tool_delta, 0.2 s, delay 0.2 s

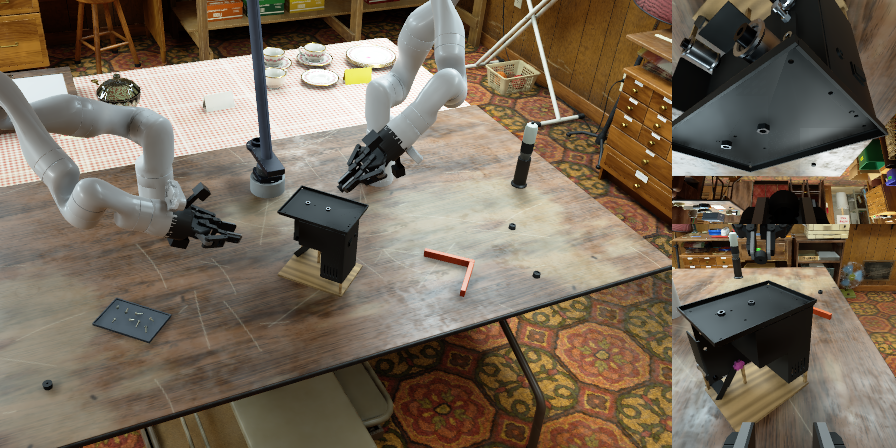R -187 983 1322, 82 45 36, 40 1 -92, 34. L 79 937 1478, -70 64 -31, 41 0 -91, 17. Camera 1211, 3 58 81, 100 -5 0

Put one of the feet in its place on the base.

R428522432500471500500 L514501497500537500483
